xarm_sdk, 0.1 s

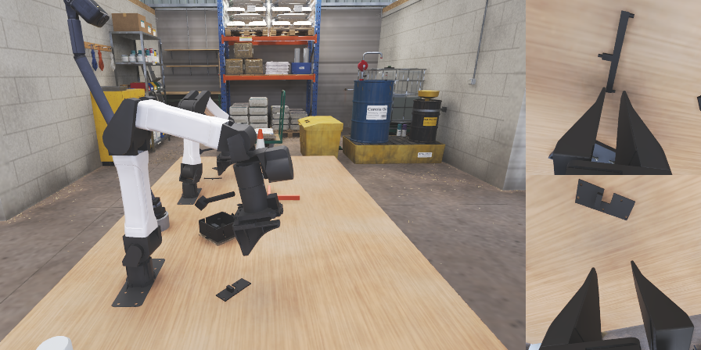R 332 -347 121, 21 -3 -98, 16 99 0, 40. L 157 545 30, 2 0 -100, -1 100 0, 19. Camera 368 -1014 498, 0 96 -30, 100 -1 -1
right.set_servo_cartesian([332.1, -347.3, 120.8, -180.0, 12.2, 170.7])
right.set_gripper_position(455)
left.set_servo_cartesian([156.9, 545.3, 29.8, -179.7, 1.3, -179.6])
left.set_gripper_position(218)

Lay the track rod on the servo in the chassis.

right.set_servo_cartesian([332.1, -347.3, 120.7, -180.0, 12.1, 170.7])
left.set_servo_cartesian([154.7, 541.0, 17.1, -179.0, 0.8, -179.2])
